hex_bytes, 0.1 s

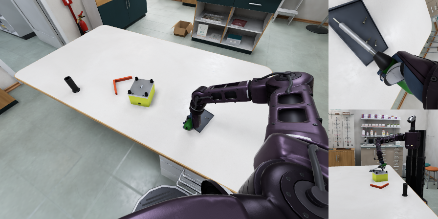R 112 607 347, -60 79 12, 62 55 -56, 0, tips 12 37 100, 18 38 103, 5 28 99, -10 38 102, -24 40 90. Base. Head -18 54. Camera 1409, 0 81 59, 100 0 0

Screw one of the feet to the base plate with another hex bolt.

7F07FF803800800800FFF800800800800800800800800800800800800800800800800800800800800
